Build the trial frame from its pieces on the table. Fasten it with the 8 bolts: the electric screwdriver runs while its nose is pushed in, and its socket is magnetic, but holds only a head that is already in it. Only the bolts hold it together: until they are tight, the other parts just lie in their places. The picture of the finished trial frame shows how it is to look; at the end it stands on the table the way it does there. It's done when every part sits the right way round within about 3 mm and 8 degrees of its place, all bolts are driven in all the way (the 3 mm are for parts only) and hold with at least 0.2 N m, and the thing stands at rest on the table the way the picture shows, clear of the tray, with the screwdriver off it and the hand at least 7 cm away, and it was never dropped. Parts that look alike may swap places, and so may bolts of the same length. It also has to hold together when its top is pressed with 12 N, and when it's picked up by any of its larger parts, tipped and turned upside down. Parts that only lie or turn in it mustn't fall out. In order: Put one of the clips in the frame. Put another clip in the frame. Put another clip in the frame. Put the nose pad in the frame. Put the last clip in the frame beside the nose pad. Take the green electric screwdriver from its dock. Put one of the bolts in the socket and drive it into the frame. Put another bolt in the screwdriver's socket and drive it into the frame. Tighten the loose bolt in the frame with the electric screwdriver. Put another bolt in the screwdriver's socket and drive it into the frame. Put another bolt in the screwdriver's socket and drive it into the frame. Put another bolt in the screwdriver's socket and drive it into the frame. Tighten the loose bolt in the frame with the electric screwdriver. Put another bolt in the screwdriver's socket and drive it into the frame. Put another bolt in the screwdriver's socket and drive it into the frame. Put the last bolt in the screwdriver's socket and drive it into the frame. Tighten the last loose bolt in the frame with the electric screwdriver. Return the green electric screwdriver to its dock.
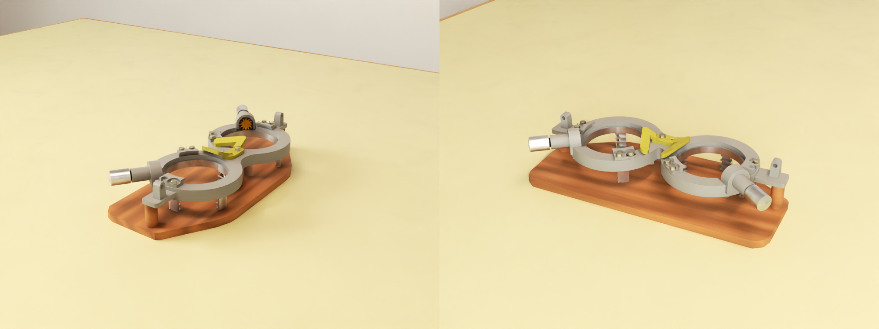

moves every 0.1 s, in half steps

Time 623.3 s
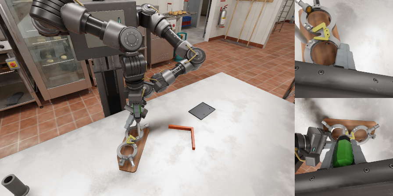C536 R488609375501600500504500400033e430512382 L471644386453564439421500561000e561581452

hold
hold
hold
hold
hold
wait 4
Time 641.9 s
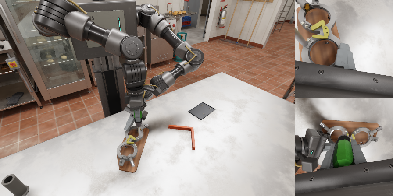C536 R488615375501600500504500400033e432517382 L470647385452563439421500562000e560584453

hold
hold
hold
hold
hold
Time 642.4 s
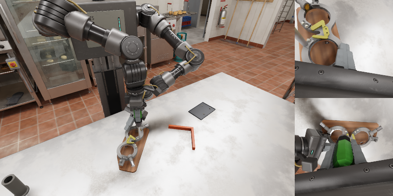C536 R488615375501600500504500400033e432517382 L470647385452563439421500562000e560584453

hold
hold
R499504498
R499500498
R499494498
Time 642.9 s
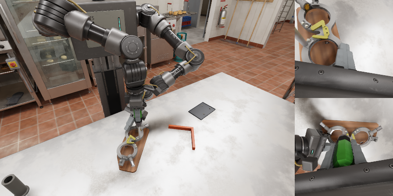C536 R488615375502600500504500400033e432517382 L470647385452563439421500562000e560584453

R499492498
R497488497
R495484497498500501500
R491488495
R488496492
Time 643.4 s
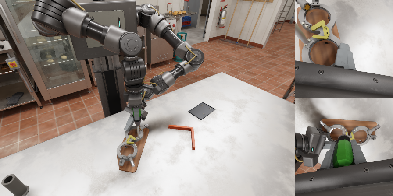C536 R487612374501600499504499400033e431515382 L470647385452563439421500562000e560583453

R491500492
R495504494
hold
R500502500
hold
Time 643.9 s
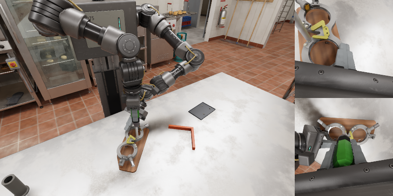C536 R485613373501600499504499400033e429515381 L470647385452563439421500562000e560583453

hold
hold
hold
hold
hold
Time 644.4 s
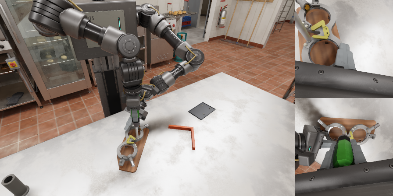C536 R485613373501600499504499400033e429515381 L470647385452563439421500562000e560583453

hold
R500500500
R500504500
R500506500
R500508500
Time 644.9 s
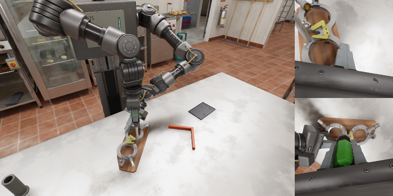C536 R485614373501600499504499400033e430515381 L470647385452563439421500562000e560583453

hold
R500508497
R500508497
hold
hold
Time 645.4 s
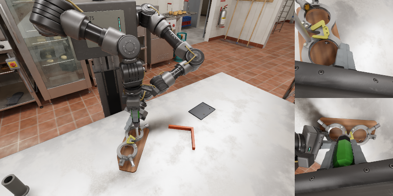C536 R486614373501600500504500400033e430516381 L470647385452563439421500562000e560584453

hold
R499508498
hold
hold
R499506498
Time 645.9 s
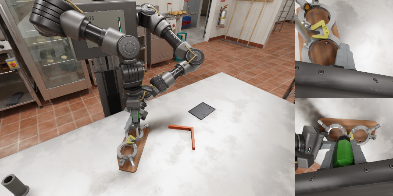C536 R486615373501600499504499400033e430516381 L470647385452563439421500562000e560584453

hold
hold
hold
R499508498
hold
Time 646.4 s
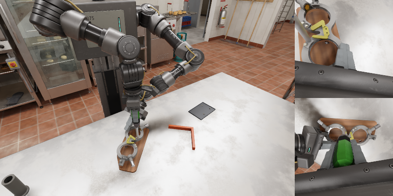C536 R486615373501600499504499400033e430516380 L470647385452563439421500562000e560584453

hold
hold
hold
hold
R499508498
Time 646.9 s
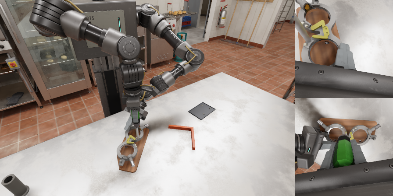C536 R486615373501600499504499400033e430516380 L470647385452563439421500562000e560584453

hold
hold
hold
hold
hold
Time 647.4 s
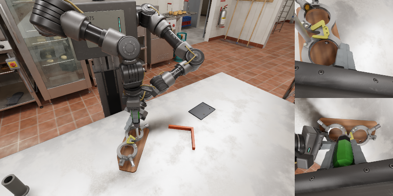C536 R486615373501600499505499400033e430516381 L470647385452563439421500562000e560584453

R499508498
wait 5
R499508498
hold
hold
hold
R499510498
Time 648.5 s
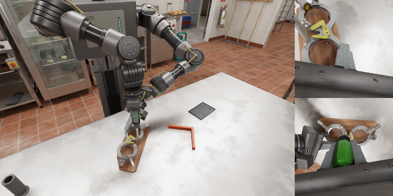C536 R486615373501600499504499400033e430517381 L470647385452563439421500562000e560584453

hold
hold
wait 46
R499508498
R499504498
R499500498
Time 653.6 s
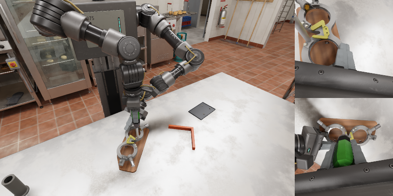C536 R486615373501600499504499400033e430517381 L470647385452563439421500562000e560584453

R499496498
R499492498
R499488498
R499484498
R500486500
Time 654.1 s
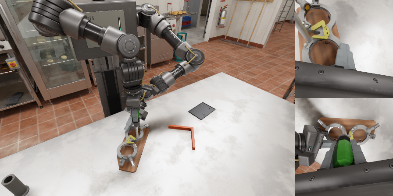C536 R485613373501600499504499400033e429515381 L470647385452563439421500562000e560583453

R500492500 L503510503
L504506505
L508500509
L512490514503498497500
R501496502 L524478519507498499500
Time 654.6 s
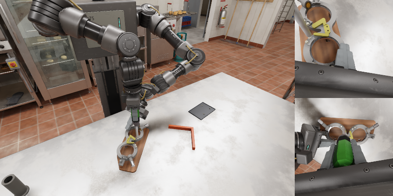C536 R486612373501600499504499400033e429514381 L472646387453564440421500561000e562582454

R500490503 L538470523511496501500
R499484508500506500500 L551472527520492502514
R501478520500514500500 L567474530528488503510
R501472538500526500500 L579478533533484502500
R499466558500540500500 L589482535537482501500e541426512
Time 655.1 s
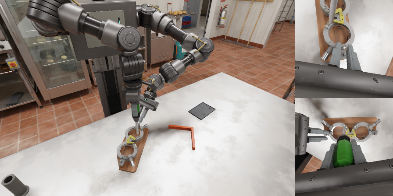C536 R486608377501600499493499400033e429512381 L488639394457575449416487552011e572569458

R500466575500554500500 L593488537538480499500
R500468591501566502500 L595492536537480498500
R502470600501570502500 L595498536534480497500
R504472598500570500500e523488518 L596502534532482497500
R503472591500564500500e526472528 L599502535530480496500
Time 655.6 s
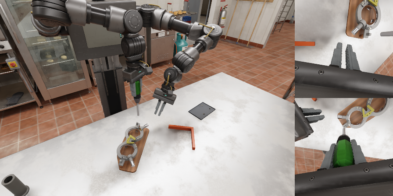C536 R486600399501600499443499418033e431509384 L510637403464587467409475532010e581554464

R503474576500554500500 L596502534530480493500
R500480557501540502500e517484520 L598500536530480493500
R501486536503526500500 L600498536530480493500
R501492517502514499500 L600500536529478491500e511470517
R499496506500506500500 L598502536528478490500
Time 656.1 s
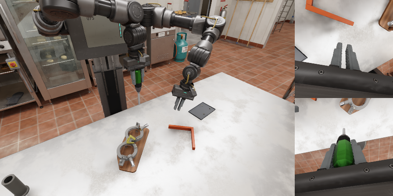C536 R487595415500600499416500446033e435505388 L540637414475596488403475504010e586546471

R498498501 L598504536527478488500
L593512537527480488500
L592520535525480487500
L588526534525480487500
L584532532523480486500
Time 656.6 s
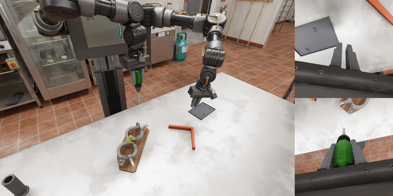C536 R487595415500600499415499447033e436505389 L565641424486599508403487480010e586544471

L576540528520482486500e489510478
L559538521515486487500
L543530514511490491500
L529522510506494495500
L515516506503498497500
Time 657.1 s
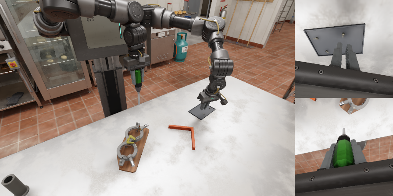C536 R487595415500600499415499447033e435506389 L580650429492598519406499467010e583548466

L506508501
L500504500
hold
hold
hold
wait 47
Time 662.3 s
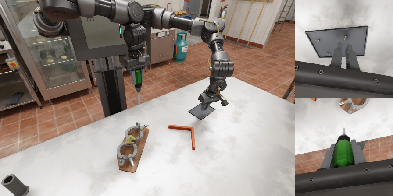C536 R487595415500600499415499447033e435506389 L581651429493598520406499467010e583549465

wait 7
L500502500500498500500
L498506501500496500500
L497514500500494500500
L499522498499492498500
L499524498499494498500
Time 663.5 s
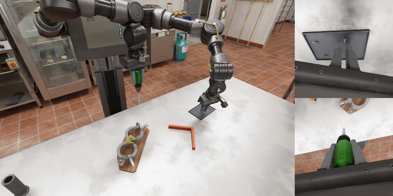C536 R487595415500600499415499447033e435506389 L581655429492598519407500462010e582551465

L498520501500496500500
L500514500
L500508500
L498504501
hold
hold
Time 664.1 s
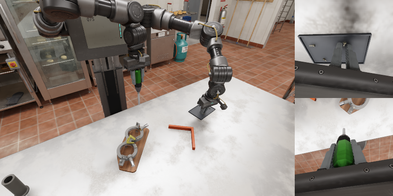C536 R487595415500600499415500447033e435506389 L581658429492598519408500461010e582553464

L500502500500500500490
hold
hold
hold
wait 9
L498500501
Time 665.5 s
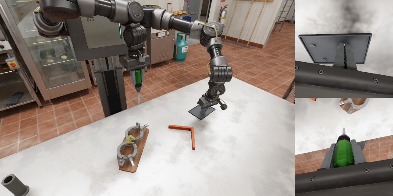C536 R487595415500600499415499447033e435506389 L581658429492598519408500461002e582553464

L498496501
L497490500
L490484498497504503500
L477478498494508508500
L456476495486516514500
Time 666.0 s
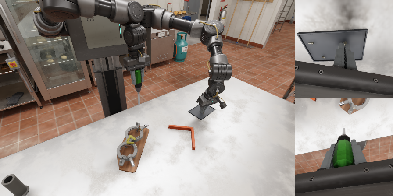C536 R487595415500600499415499447033e435506389 L579656429491598518407498463002e583551466

L437476493478522521500
L417482491469530526500
L403488490462534529500
L395488489455538530500
L392484486451538528500e514512561
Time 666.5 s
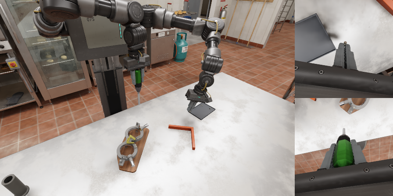C536 R487595415500600499415500447033e435506389 L556650426470595494405469497002e589551481

L391482484450536524500
L391482484447534521500
L391484484446532519500
L391482484443532516500
L389482486441530513500
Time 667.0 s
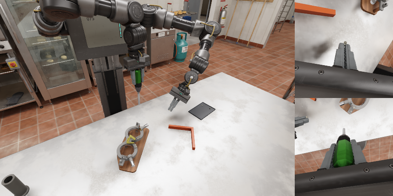C536 R487595415500600499415500447033e436505389 L526646421447577465418464544002e589558492

L388480487438526510500e489550515
L389482486438522507500
L398482483443516506500
L408484483451512504500
L423484483462508501500
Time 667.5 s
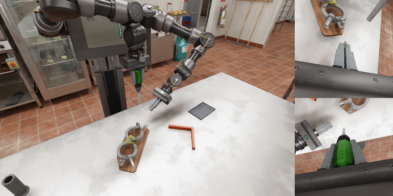C536 R487595415500600499415499447033e435505389 L499641417434549443431490571002e585574493

L439486483474506500500
L458492483486504502500
L474494488493502501500
L486498493
L495498497
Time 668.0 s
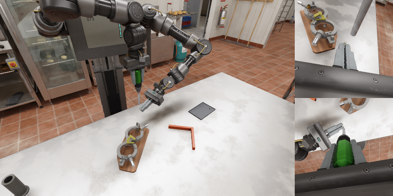C536 R487595415500600499415500447033e435505389 L488638413432541439433500574002e580581489

hold
hold
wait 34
R502500499
R503506497
R503512495
